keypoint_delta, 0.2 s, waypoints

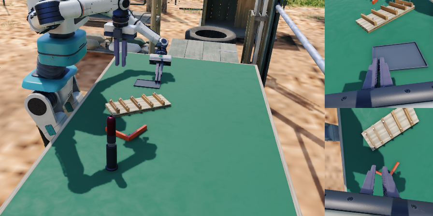R -148 551 1425, 0 100 1, 97 0 -24, 18. L 21 818 1874, -7 59 -81, -100 0 9, 6. Base. Camera 1598, 3 47 88, 100 -6 0

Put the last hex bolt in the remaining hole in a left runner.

R500500500 L500500500506501499493501500 B500500500
